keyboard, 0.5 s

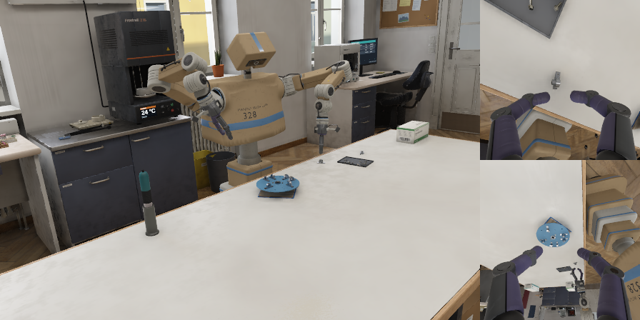R -79 367 1474, 39 90 20, -42 -1 91, 56, tips 0 -36 146, 0 36 146. L 362 594 1856, -9 98 -18, -18 -20 -96, 29, tips 0 23 130, 0 -22 130. Base. Camera 643, -2 31 95, 100 7 0

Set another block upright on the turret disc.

L> f3 s1 i2 e42 l8
